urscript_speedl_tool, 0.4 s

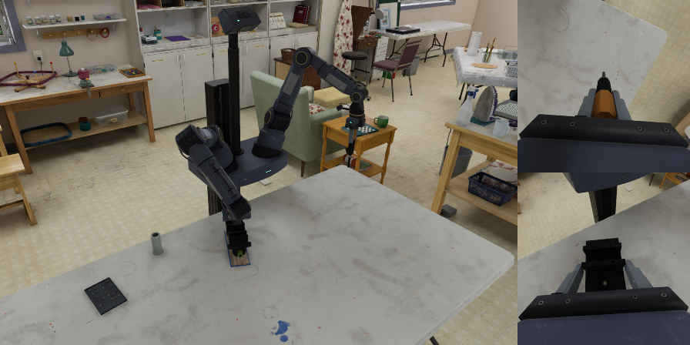R -93 966 1312, -14 69 71, 98 0 18, 74. L 464 778 1699, 0 100 1, 63 0 78, 28. Base. Camera 1081, 1 50 87, 100 -1 0

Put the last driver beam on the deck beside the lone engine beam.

speedl(in_tool([-0.008, -0.002, 0.005, 0.00, -0.03, 0.00]), a=5) # right
rq_move(115) # right
speedl(in_tool([0.000, 0.000, 0.000, 0.00, 0.00, 0.00]), a=5) # left
rq_move(255) # left
set_base([0.000, 0.000, 0.000])
